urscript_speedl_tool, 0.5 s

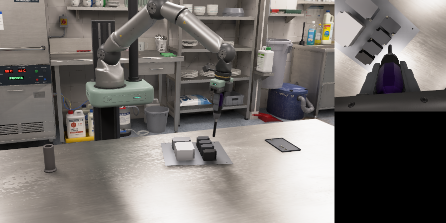R 219 387 1375, -7 100 5, 63 0 77, 31. Base. Camera 595, 0 29 96, 100 -2 0

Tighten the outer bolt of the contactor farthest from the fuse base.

speedl(in_tool([0.009, 0.021, -0.003, 0.00, 0.01, 0.00]), a=5)
rq_move(207)
set_base([0.000, 0.000, 0.000])
